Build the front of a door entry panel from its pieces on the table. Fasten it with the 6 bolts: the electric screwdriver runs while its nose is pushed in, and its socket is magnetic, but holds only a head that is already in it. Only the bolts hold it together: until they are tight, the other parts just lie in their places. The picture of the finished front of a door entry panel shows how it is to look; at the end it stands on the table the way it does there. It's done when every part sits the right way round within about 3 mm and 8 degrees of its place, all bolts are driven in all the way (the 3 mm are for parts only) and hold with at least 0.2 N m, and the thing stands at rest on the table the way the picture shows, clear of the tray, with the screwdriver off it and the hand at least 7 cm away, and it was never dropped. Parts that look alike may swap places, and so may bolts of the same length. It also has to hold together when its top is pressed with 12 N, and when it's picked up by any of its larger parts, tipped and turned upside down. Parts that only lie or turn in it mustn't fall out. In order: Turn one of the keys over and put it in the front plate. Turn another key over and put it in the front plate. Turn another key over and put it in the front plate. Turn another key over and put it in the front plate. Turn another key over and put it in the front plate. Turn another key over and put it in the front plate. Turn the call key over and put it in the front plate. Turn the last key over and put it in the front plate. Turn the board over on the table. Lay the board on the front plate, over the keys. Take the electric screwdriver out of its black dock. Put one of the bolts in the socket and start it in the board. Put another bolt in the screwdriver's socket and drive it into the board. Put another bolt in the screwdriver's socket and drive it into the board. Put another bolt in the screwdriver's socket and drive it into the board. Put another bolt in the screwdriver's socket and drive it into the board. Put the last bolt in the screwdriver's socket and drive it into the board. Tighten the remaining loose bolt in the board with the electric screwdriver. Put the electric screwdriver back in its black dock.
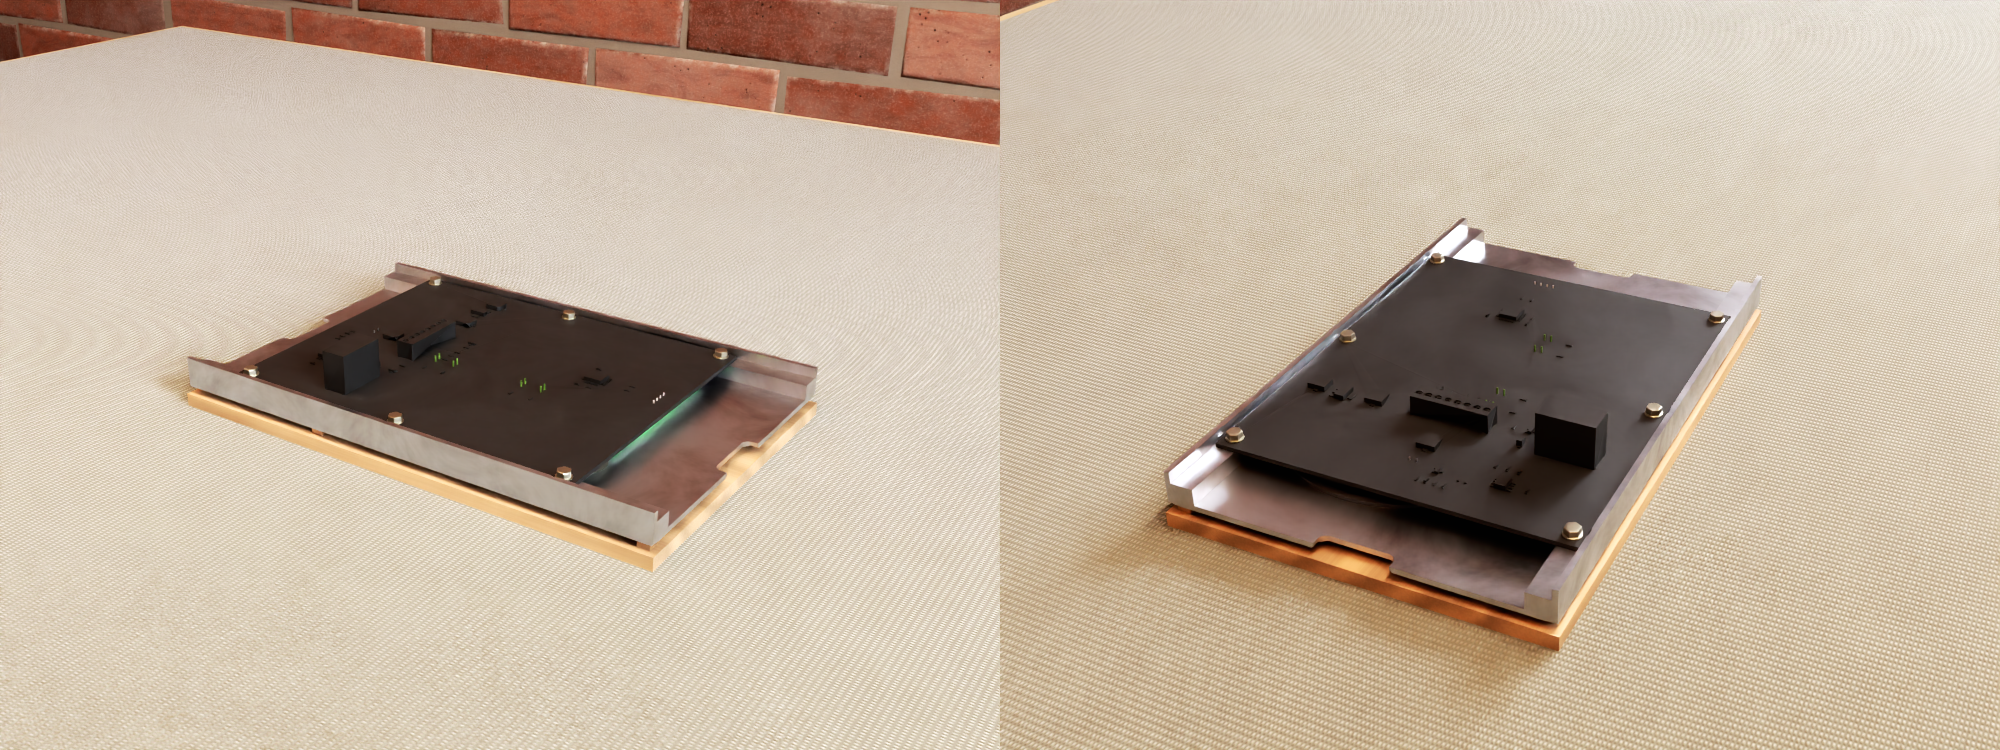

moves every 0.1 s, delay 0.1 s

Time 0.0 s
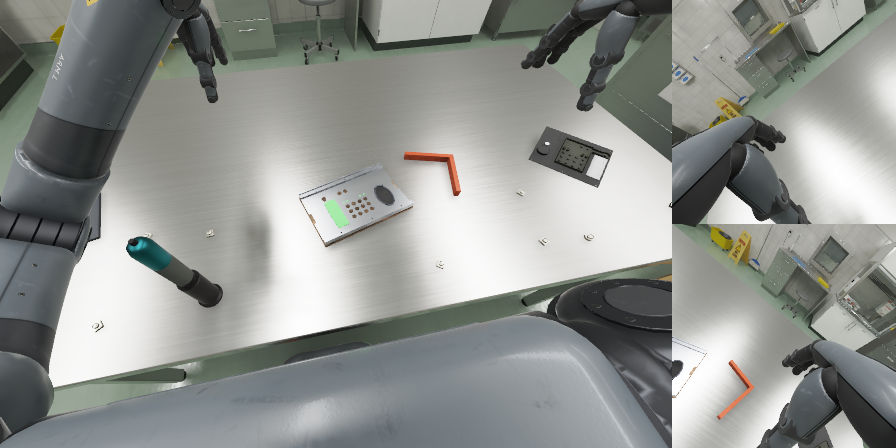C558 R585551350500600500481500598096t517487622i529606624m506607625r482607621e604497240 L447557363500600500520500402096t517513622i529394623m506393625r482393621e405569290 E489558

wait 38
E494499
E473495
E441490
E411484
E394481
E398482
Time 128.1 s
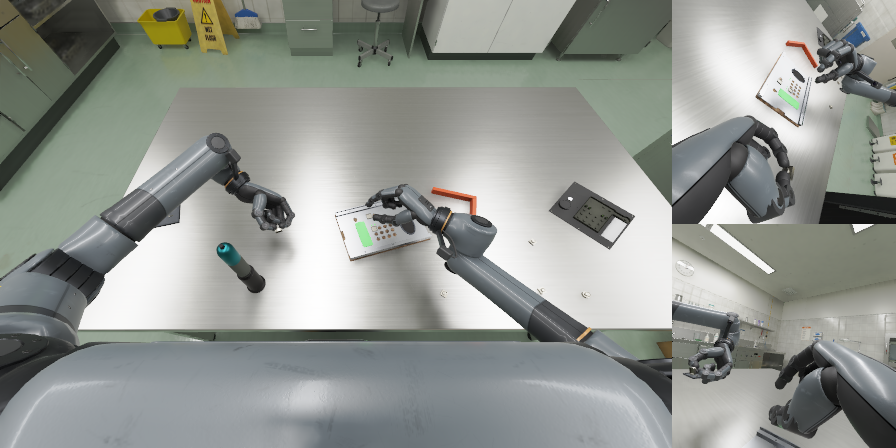C560 R524629337420558517469437571011t517528623i525565625m506544575r487540567e607600236 L466634326536526410432441456000t517464607i525444609m506455564r486458556e399591278 E500560

R500494497498508508500 L518497507488490501500
R500494497498508508500 L518497507488490502500
R500494498498508508500 L518496507488490502500e505500505
R499494498498507507500 L518496507488490501500
R498495498498507506500 L518497507488490501500
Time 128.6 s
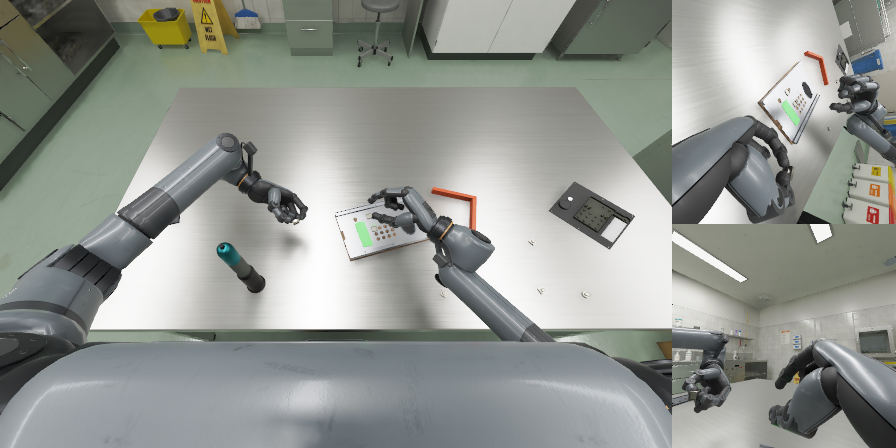C560 R524625337416547527489437577011t517528623i525565625m506544575r487540567e599605226 L477631330552507415442430459000t517464607i525444609m506455564r486458556e402592281 E500560

R499495499498506506500 L517497506488490501500
R499495499498505506500 L517497506488489501500
R499496498499505505500 L517497505487490501500
R499497498499505505500 L517497505487490501500
R499496499499504504500 L517497505488490501500
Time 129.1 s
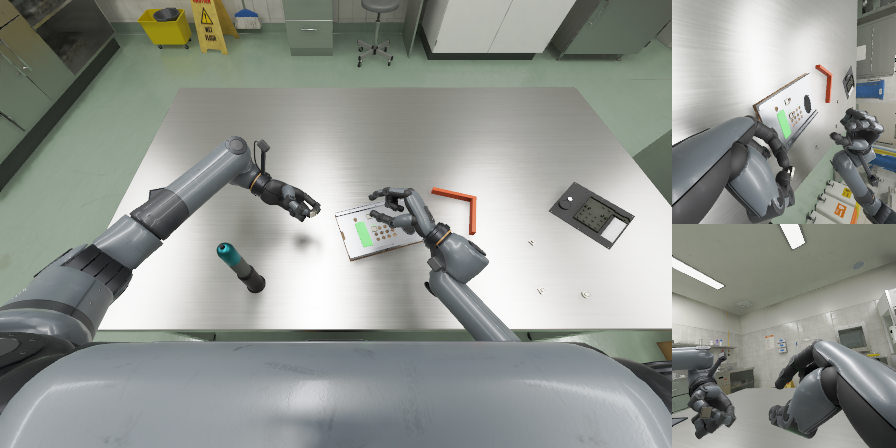C560 R524622336414539534504439579011t517528623i525565625m506544575r487540567e592608219 L487629334567488427450420467000t517464607i525444609m506455564r486458556e405594281 E500560

R499496499499504504500 L517496505488491501500
R499497499499504504500 L518496505487491501500
R498497499499503503500 L518496504487490501500
R497497500 L517497503487490500500
R495497501 L517496503488491500500
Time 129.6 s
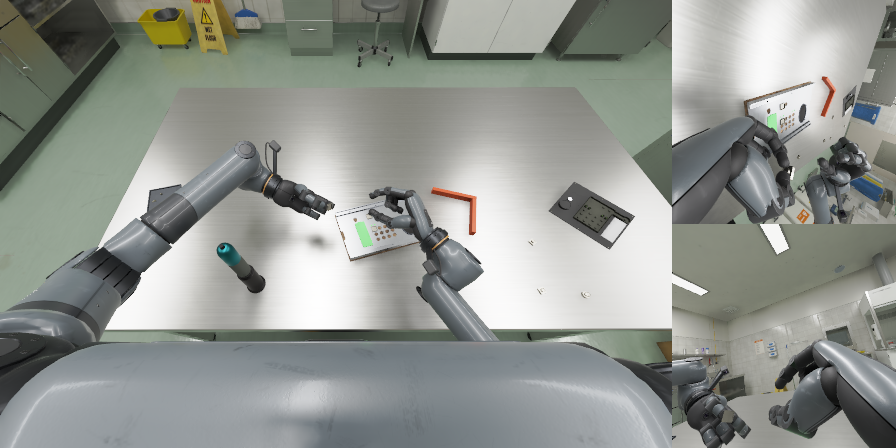C560 R523620336414534539513441580011t517528623i525565625m506544575r487540567e587609216 L497627337579474444456412479000t517464607i525444609m506455564r486458556e407597280 E500560

R494498502 L516496503489492501500
R494499502 L514496502490493501500
R495500502 L512496501493495500500
R496501502 L512496501496497500500
R498501501 L513496500498499500500
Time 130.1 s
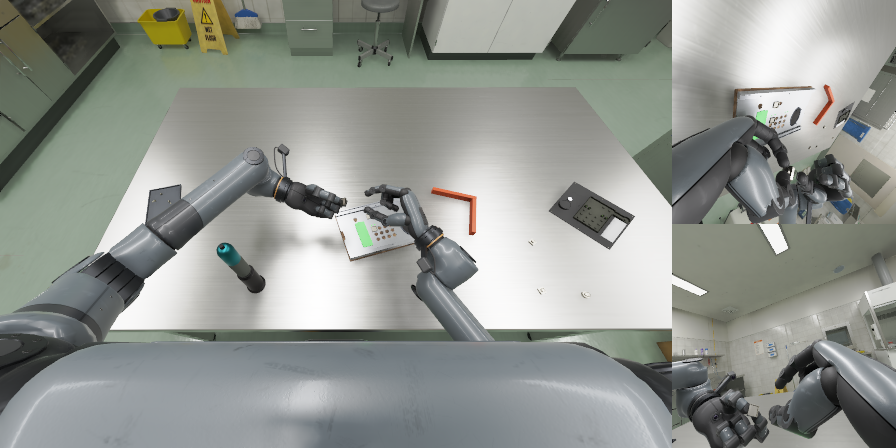C560 R520620337414534539513441580011t517528623i525565625m506544575r487540567e586611218 L505624339585466460459410490000t517464607i525444609m506455564r486458556e408598279 E500560

L512496499
L507498499
hold
L500500500
hold
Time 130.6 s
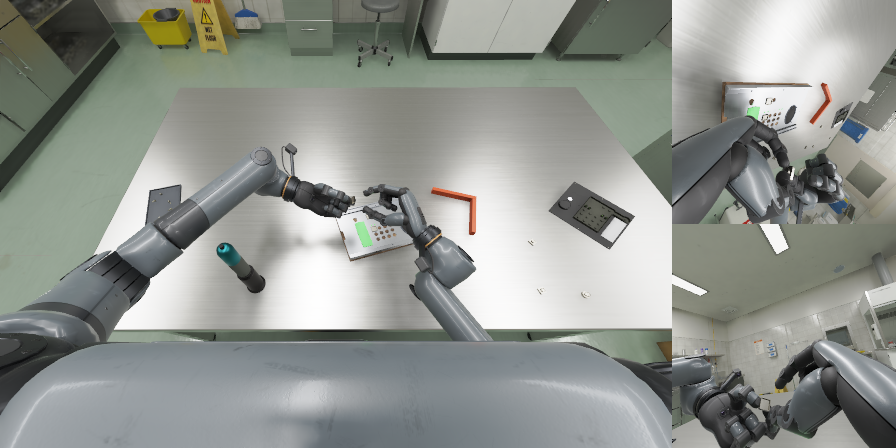C560 R520620337414534539513441580011t517528623i525565625m506544575r487540567e586611218 L509623339585465461459409491000t517464607i525444609m506455564r486458556e409598280 E500560

hold
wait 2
R499500500
R494502503
R488504505
R486505506
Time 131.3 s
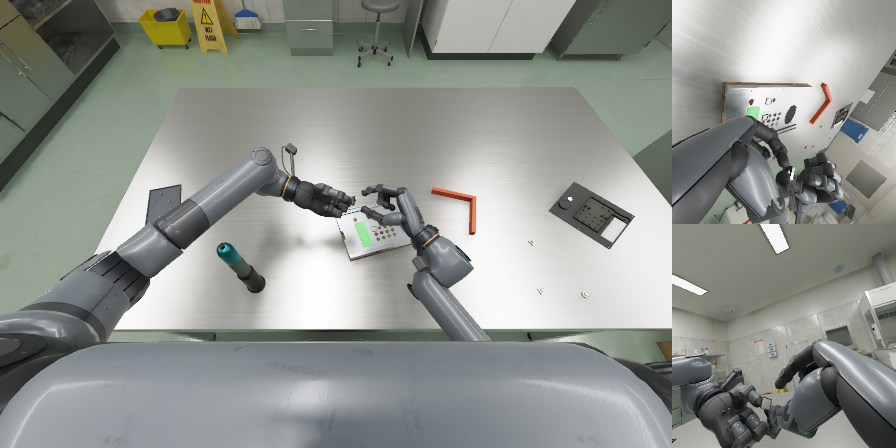C560 R517621338414534539513441580011t517528623i525565625m506544575r487540567e584612219 L509623339585466461459409490000t517464607i525444609m506455564r486458556e409598280 E500560

R487505505
R490503504
R494502503
R496502502
R496502501
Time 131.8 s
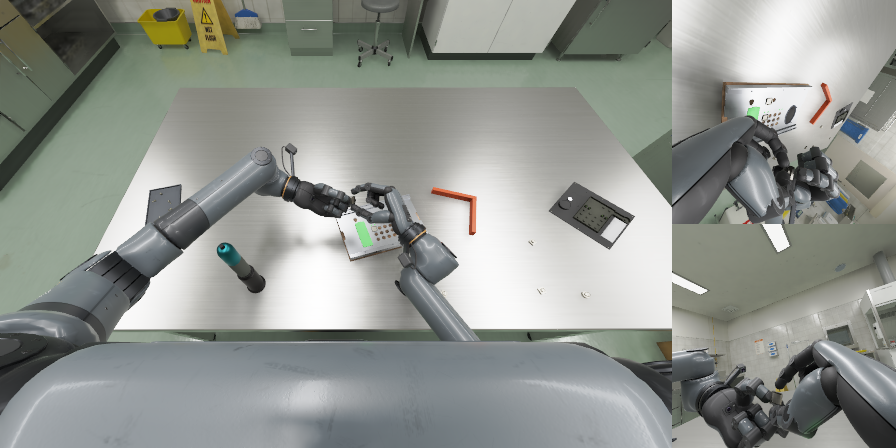C560 R513623340414534539513441580011t517528623i525565625m506544575r487540567e581614221 L509623339585466461459409490000t517464607i525444609m506455564r486458556e409598280 E500560

R497501501
hold
hold
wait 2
R500500499
R501500499
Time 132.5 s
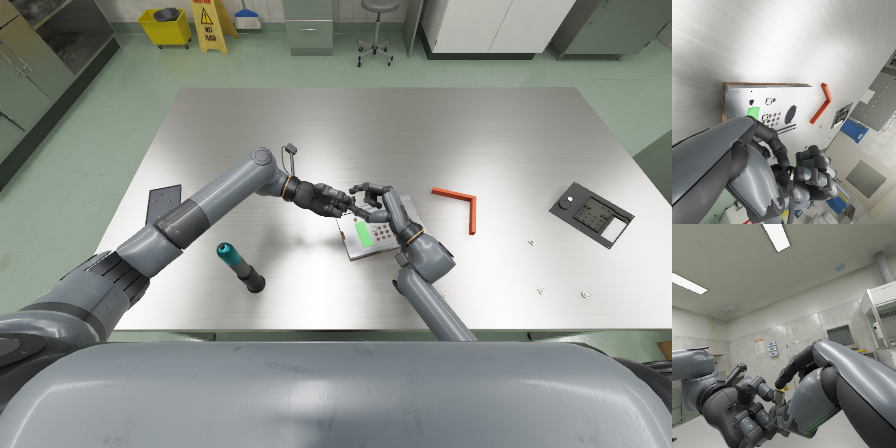C560 R512623340414534539513441580011t517528623i525565625m506544575r487540567e580614222 L509623339585466461459409490000t517464607i525444609m506455564r486458556e409598280 E500560

hold
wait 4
Rt500503500i500498500
Rt500505500i499495500
hold
Rt500504500i499495500
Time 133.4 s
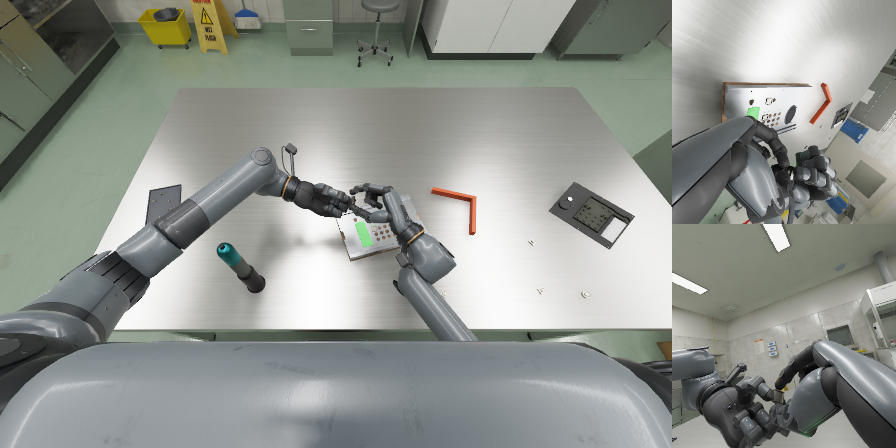C560 R512623340414534539513441580006t517531623i525562625m506544575r487540567e581614222 L509623339585466461459409490000t517464607i525444609m506455564r486458556e409598280 E500560

Rt500504500i499495500
Rt501502499i500497499m500500499r500500499
Rt501504499i500495498m500500497r500500497
hold
Rt501507499i500494498m500500497r500500497
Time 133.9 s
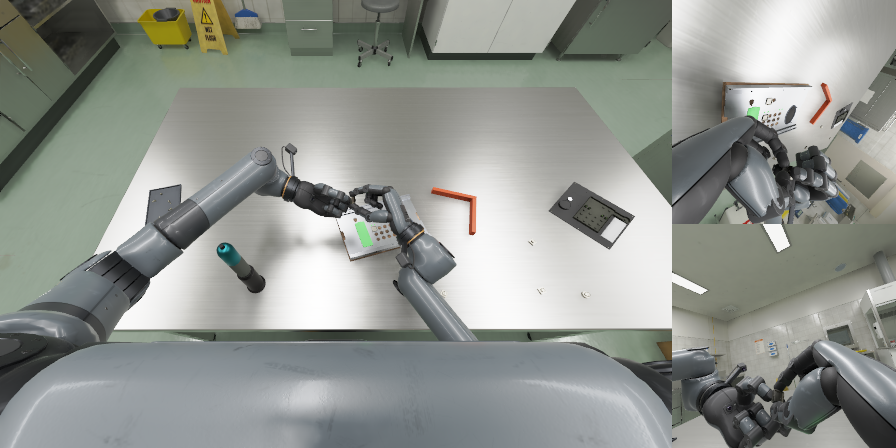C560 R512623340414534539513441580003t517532623i525560625m506544572r487540564e581614222 L509623339585466461459409490000t517464607i525444609m506455564r486458556e409598280 E500560

Rm500500497r500500497
Rm500500497r500500497
Rm500500497r500501498
Rm500500497r500501498
hold
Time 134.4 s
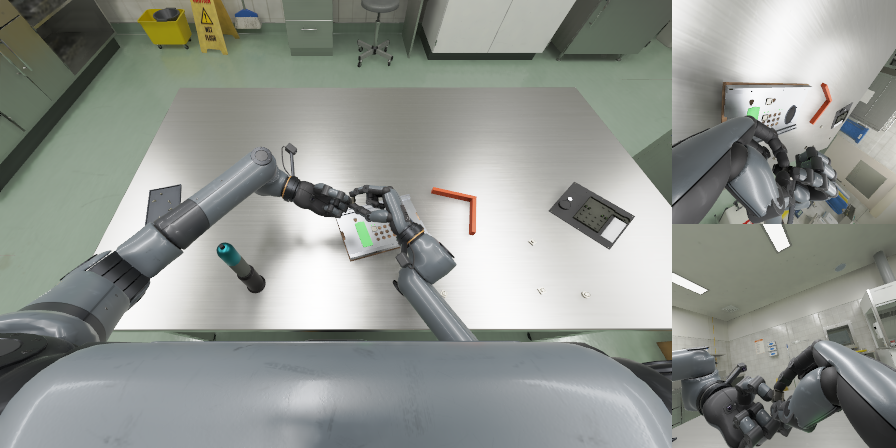C560 R512623340414534539513441580002t516533624i525559625m506544568r487541560e581614222 L509623339585466461459409490000t517464607i525444609m506455564r486458556e409598280 E500560

Rr500501499
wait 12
Lt501497499i500503498
Lt500499500i500501500
Lt500501500i500499500
Lt500502500i500498500
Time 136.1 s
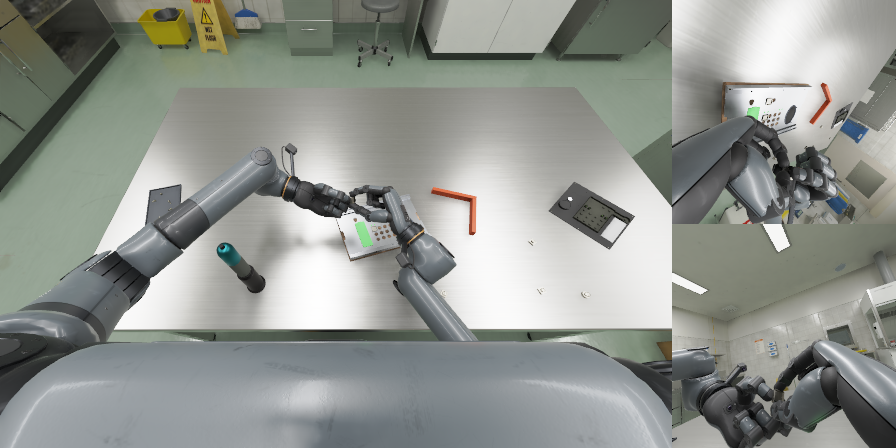C560 R512623340414534539513441580002t516533624i525559625m506544567r487542559e581614222 L509623339585466461459409490000t517464608i525444609m506455564r486458556e409598280 E500560

Lt500503500i500497500
Lt500504500i500496500m500500501r500500501
Lm500501503r500501502
Li500498500r500501502
hold
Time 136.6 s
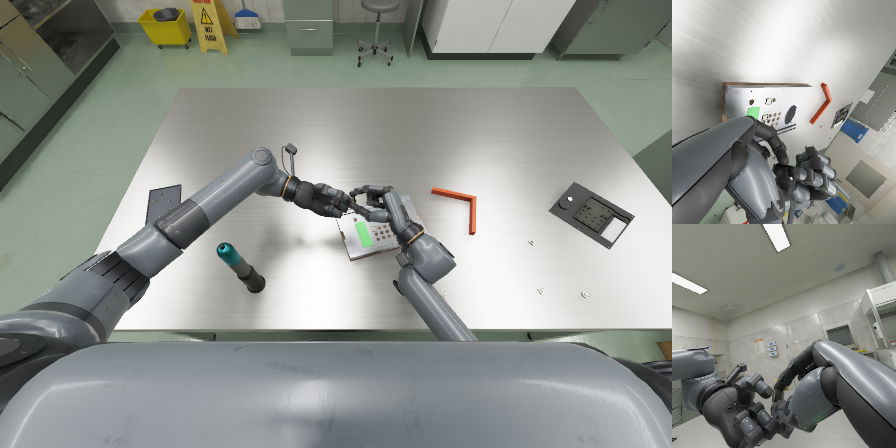C560 R512623340414534539513441580002t516533624i525559625m506544567r487542559e581614222 L509623339585466461459409490004t517468608i525439609m506456566r487458558e409598280 E500560

hold
L499500500
R501499499 L497501502
R502499498 L494503503m500500503r500501503
R504498497 L492504504m500500505r500501505
R507499497500499499500 L488503504m500500506r500501506
